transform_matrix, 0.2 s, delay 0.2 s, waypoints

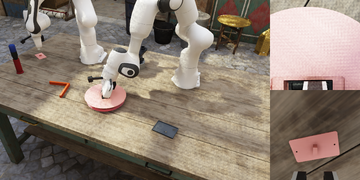R 174 -735 836, 0 -1 -100, -61 -79 1, 22. L 432 -38 810, 21 -32 -92, -83 -55 1, 0. Camera 1332 540 1603, -74 -31 -59, -40 92 2
right matrix: 0.793 -0.610 -0.003 0.174 -0.610 -0.793 -0.005 -0.735 0.001 0.006 -1.000 0.836; gripper: 0.022
left matrix: 0.514 -0.832 0.206 0.432 -0.768 -0.554 -0.321 -0.038 0.381 0.007 -0.924 0.810; gripper: 0.000

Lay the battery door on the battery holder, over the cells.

right matrix: 0.791 -0.612 -0.006 0.174 -0.612 -0.791 -0.009 -0.735 0.001 0.010 -1.000 0.836
left matrix: 0.513 -0.834 0.201 0.430 -0.776 -0.552 -0.306 -0.028 0.366 0.001 -0.931 0.806
